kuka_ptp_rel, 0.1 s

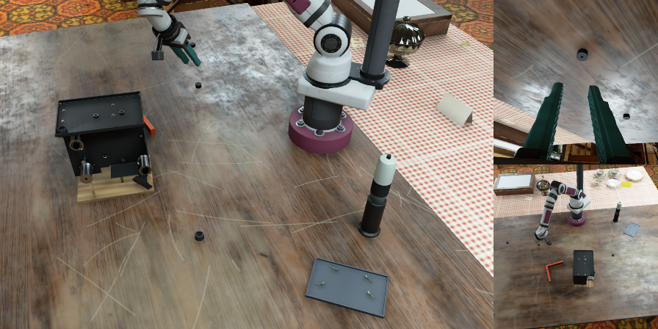R joints 78 44 91 -54 74 102, -35 -414 105, -53 10 -84, -5 -99 -9, 30. Camera 1024 250 795, -68 -31 -66, -42 91 1

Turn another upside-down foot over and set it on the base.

PTP_REL {A1 1.34, A2 2.21, A3 -1.06, A4 0.86, A5 -1.16, A6 3.98}
